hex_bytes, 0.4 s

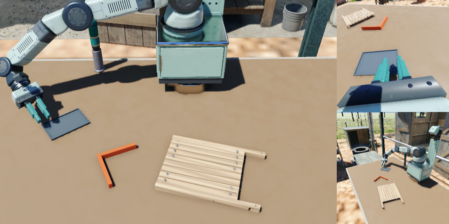R -445 868 937, 59 49 -64, -73 0 -68, 24. Camera 915, 0 67 74, 100 0 0

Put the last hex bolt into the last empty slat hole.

7E77FF822800800800DD3
